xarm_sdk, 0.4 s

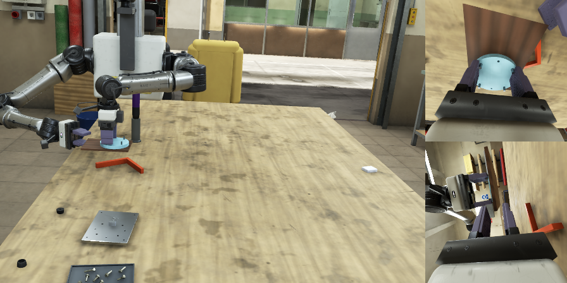R 526 -92 127, 54 84 0, 1 0 -100, 26. L 590 4 155, 1 0 -100, -100 0 -1, 61. Base. Camera 2062 263 633, -95 6 -31, 4 100 6
right.set_servo_cartesian([526.2, -91.9, 126.9, -89.9, -0.3, -32.6])
right.set_gripper_position(235)
left.set_servo_cartesian([590.1, 3.5, 154.9, -179.4, 0.0, -90.0])
left.set_gripper_position(551)
base.move(0.0, 0.0, 0.0)

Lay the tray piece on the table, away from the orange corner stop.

right.set_servo_cartesian([546.3, -61.1, 127.1, -89.9, -0.3, -32.6])
left.set_servo_cartesian([590.6, 3.8, 155.7, -179.4, 0.0, -90.1])
left.set_gripper_position(462)
